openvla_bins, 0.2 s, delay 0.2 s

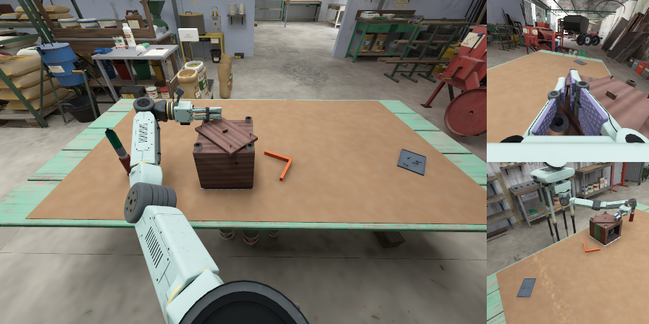R -100 -187 692, 98 -2 19, 17 58 -80, 6. Base. Head 0 43. Camera 564, 0 -73 -68

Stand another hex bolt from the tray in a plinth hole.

129 128 128 128 128 128 8 128 128 128 128 128
